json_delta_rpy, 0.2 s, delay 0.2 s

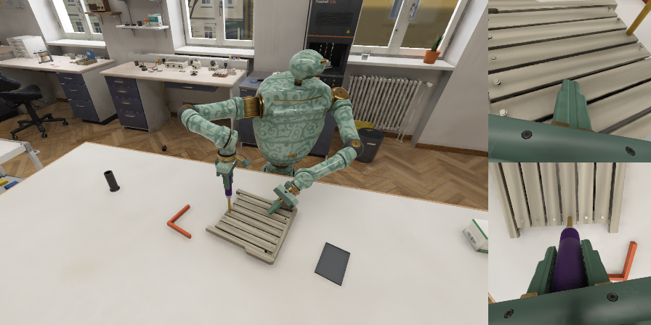R 451 -414 200, 1 0 -100, 86 -52 0, 30. L 497 -238 42, 26 -79 -56, -95 -32 0, 0. Base. Camera 1166 -516 823, -79 18 -58, 22 97 0

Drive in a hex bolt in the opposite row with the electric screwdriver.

{"right": {"position": {"x": 0.0, "y": 0.2, "z": -1.9}, "grip": 0.18}}
